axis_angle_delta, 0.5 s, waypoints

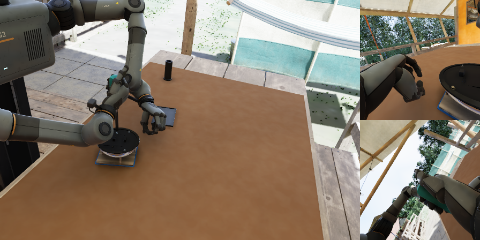R 434 95 1035, -82 48 33, 54 83 16, 0, tips 71 93 78, 24 39 90, 6 27 76, -12 26 70. L 584 145 816, 32 -56 -76, -90 8 -44, 1, tips 17 -34 107, 25 -59 109, 6 -44 75, -13 -40 67. Base. Camera 1050 -610 1478, -36 76 -55, 87 48 10

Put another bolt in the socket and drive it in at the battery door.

right position: -0.1 0.0 -0.4; rotation: -0.49 -0.87 0.08 0.3; thumb: -0.5 0.2 0.1; index: 0.0 -0.1 -0.8; middle: 0.0 0.2 -0.7; ring: 0.0 0.2 -0.7
left position: 0.0 0.0 0.0; gripper: 0.1; thumb: 0.0 0.0 0.0; index: 0.0 0.0 0.0; middle: 0.0 0.0 -0.1; ring: 0.0 0.0 -0.1
base: 0.0 0.0 0.0
